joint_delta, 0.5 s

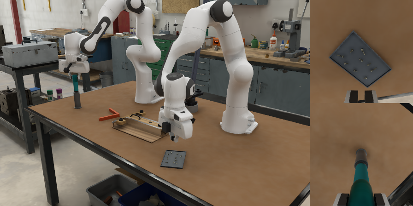R joints 13 -6 -42 144 -6 41 -54, 464 -580 211, 0 -1 -100, 51 -86 1, 35. L joints 50 20 -44 139 29 29 -30, 544 341 105, 0 0 -100, 22 98 0, 9. Camera 1456 1134 686, -67 -67 -33, -70 71 -1

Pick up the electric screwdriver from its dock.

R490457513483468553525466 L500500500500500500500501
